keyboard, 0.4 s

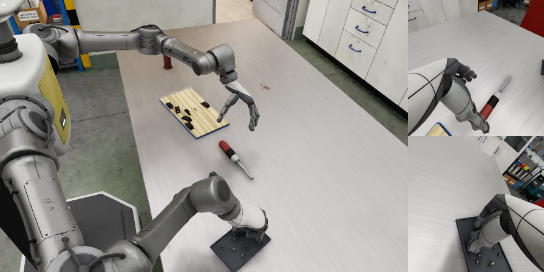R 126 787 454, 0 100 4, 100 0 -5, 3, tips 17 37 122, 18 65 124, 7 47 80, -11 43 71. L 112 678 812, -25 84 -48, -97 -25 5, 103, tips 9 8 133, 25 -110 135, 6 -111 135, -11 -112 131. Base. Camera 794, 0 67 74, 100 0 0

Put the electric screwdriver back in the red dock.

R> a12 r38 s18 e8 x3 thumb 0 5 -1 index 1 -4 -2 middle 0 0 -4 ring 0 0 -3 L> a14 r2 s8 i12 q12 l5 x30 thumb 2 -14 0 index 0 14 0 middle 0 15 0 ring 0 14 0
